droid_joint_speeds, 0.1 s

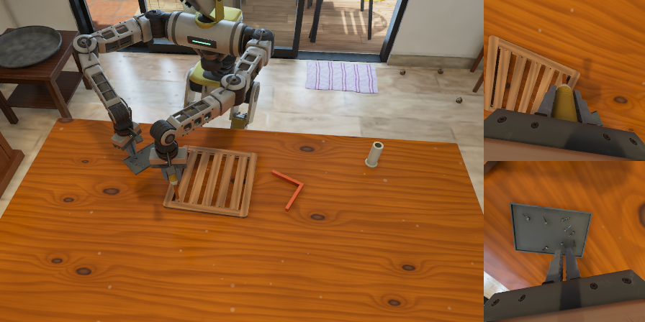R joints 93 36 -114 93 -88 68 -25, 468 -174 40, 0 0 -100, 99 -16 0, 7. L joints 91 2 -85 30 -93 93 -131, 612 90 168, 1 0 -100, 35 -94 0, 31. Torso joints 359. Base. Camera 1267 555 1171, -61 -21 -77, -32 95 0

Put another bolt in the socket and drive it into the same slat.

[0.00, 0.00, 0.00, 0.00, 0.00, 0.00, 0.00, 0.92, 0.00, 0.00, 0.00, 0.00, 0.00, 0.00, 0.00, 0.81, 0.000, 0.000, 0.000, 0.00]
